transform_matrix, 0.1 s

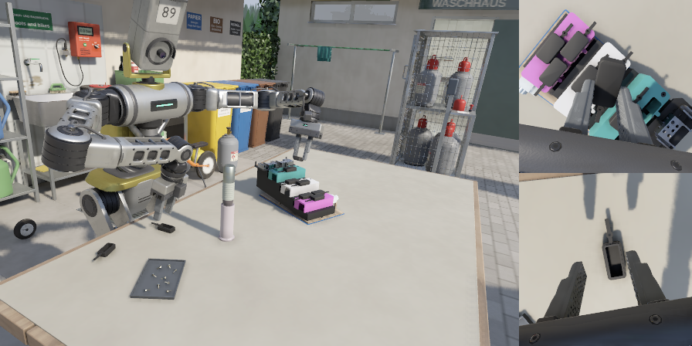R 258 -160 61, -26 -4 -97, -17 99 0, 45. L 493 268 193, -1 -31 -95, -100 -8 3, 25. Base. Camera 963 -850 526, -46 83 -32, 86 51 7
right matrix: -0.952 -0.166 -0.258 0.258 -0.160 0.986 -0.045 -0.160 0.262 -0.001 -0.965 0.061; gripper: 0.045
left matrix: 0.089 -0.996 -0.005 0.493 -0.948 -0.083 -0.307 0.268 0.305 0.033 -0.952 0.193; gripper: 0.025
base: 0.000 0.000 0.000

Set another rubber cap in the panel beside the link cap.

right matrix: -0.951 -0.165 -0.260 0.258 -0.158 0.986 -0.048 -0.161 0.264 -0.005 -0.964 0.057
left matrix: -0.118 -0.993 -0.006 0.500 -0.977 0.117 -0.179 0.284 0.179 -0.016 -0.984 0.175; gripper: 0.000
